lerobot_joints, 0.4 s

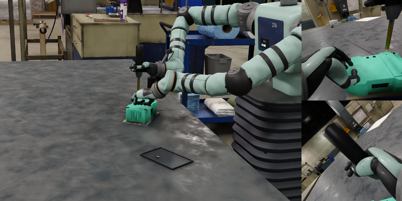R joints 76 68 -109 111 -18 -81 -108, 571 -228 206, 71 70 2, 70 -71 -4, 0, tips 14 55 94, 19 39 104, 4 32 102. L joints 65 13 -68 68 40 -38 90, 552 -152 72, -4 -58 -81, -97 21 -11, 5, tips 15 -27 90, 15 -52 92, 5 -37 62. Torso joints 247. Base. Camera 944 1467 566, -25 -93 -27, -97 25 3
{"right_j1.pos": 76.1, "right_j2.pos": 67.6, "right_j3.pos": -109.2, "right_j4.pos": 111.2, "right_j5.pos": -18.5, "right_j6.pos": -80.5, "right_j7.pos": -108.0, "right_grip.pos": 0, "right_thumb_x.pos": 14.4, "right_thumb_y.pos": 54.7, "right_thumb_z.pos": 93.8, "right_index_x.pos": 19.0, "right_index_y.pos": 39.5, "right_index_z.pos": 103.7, "right_middle_x.pos": 4.4, "right_middle_y.pos": 32.5, "right_middle_z.pos": 102.4, "left_j1.pos": 64.7, "left_j2.pos": 13.3, "left_j3.pos": -67.6, "left_j4.pos": 68.4, "left_j5.pos": 39.8, "left_j6.pos": -38.0, "left_j7.pos": 90.0, "left_grip.pos": 6, "left_thumb_x.pos": 14.7, "left_thumb_y.pos": -27.0, "left_thumb_z.pos": 90.5, "left_index_x.pos": 14.7, "left_index_y.pos": -52.4, "left_index_z.pos": 92.1, "left_middle_x.pos": 5.5, "left_middle_y.pos": -36.5, "left_middle_z.pos": 62.0, "t1.pos": 247.4, "forward.pos": 0.0, "left.pos": 0.0, "turn_left.pos": 0.0}

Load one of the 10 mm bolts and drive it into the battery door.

{"right_j1.pos": 76.0, "right_j2.pos": 67.7, "right_j3.pos": -109.3, "right_j4.pos": 111.0, "right_j5.pos": -18.7, "right_j6.pos": -80.3, "right_j7.pos": -108.0, "right_grip.pos": 0, "right_thumb_x.pos": 14.3, "right_thumb_y.pos": 47.3, "right_thumb_z.pos": 98.5, "right_index_x.pos": 18.1, "right_index_y.pos": 37.9, "right_index_z.pos": 103.0, "right_middle_x.pos": 5.5, "right_middle_y.pos": 36.2, "right_middle_z.pos": 104.5, "left_j1.pos": 64.7, "left_j2.pos": 13.3, "left_j3.pos": -67.5, "left_j4.pos": 68.4, "left_j5.pos": 39.8, "left_j6.pos": -38.0, "left_j7.pos": 90.0, "left_grip.pos": 6, "left_thumb_x.pos": 14.7, "left_thumb_y.pos": -26.9, "left_thumb_z.pos": 90.5, "left_index_x.pos": 14.5, "left_index_y.pos": -52.1, "left_index_z.pos": 92.0, "left_middle_x.pos": 5.5, "left_middle_y.pos": -36.6, "left_middle_z.pos": 62.2, "t1.pos": 247.5, "forward.pos": 0.0, "left.pos": 0.0, "turn_left.pos": 0.0}
